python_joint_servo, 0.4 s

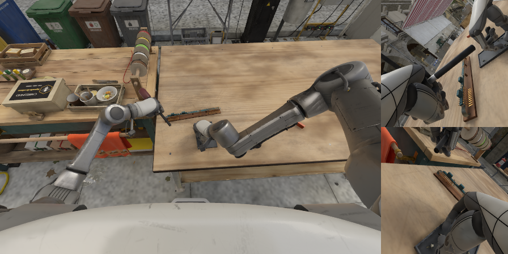R joints 68 41 -119 119 -1 -56 107, 472 -46 14, 0 0 -100, 86 51 0, 2, tips 17 37 123, 19 64 124, 7 47 80, -11 44 72. L joints 9 29 -13 95 -108 46 117, 587 151 70, 41 -22 -88, -42 81 -40, 0, tips 23 -68 113, 22 -45 68, 5 -43 69, -11 -41 63. Torso joints 758. Base. Head 0 58. Camera 124 1 682, 53 0 -85, 0 -100 0
right.servo_j([1.187, 0.716, -2.078, 2.077, -0.010, -0.976, 1.872])
right.gripper.move(0.002)
right.move_thumb(0.017, 0.037, 0.123)
right.move_index(0.019, 0.064, 0.124)
right.move_middle(0.007, 0.047, 0.080)
right.move_ring(-0.011, 0.044, 0.072)
left.servo_j([0.158, 0.506, -0.220, 1.660, -1.890, 0.807, 2.033])
left.gripper.move(0.000)
left.move_thumb(0.023, -0.068, 0.113)
left.move_index(0.022, -0.045, 0.068)
left.move_middle(0.005, -0.043, 0.069)
left.move_ring(-0.011, -0.041, 0.063)
torso.move(0.758)
base.move(0.000, 0.000, 0.000)
head.move(0.000, 1.013)

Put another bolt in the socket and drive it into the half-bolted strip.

right.servo_j([1.169, 0.707, -2.076, 2.058, -0.022, -0.972, 1.873])
right.move_index(0.018, 0.064, 0.124)
left.servo_j([0.159, 0.509, -0.220, 1.664, -1.894, 0.809, 2.039])
left.move_thumb(0.024, -0.071, 0.111)
left.move_index(0.022, -0.045, 0.067)
left.move_middle(0.006, -0.046, 0.067)
left.move_ring(-0.011, -0.042, 0.061)
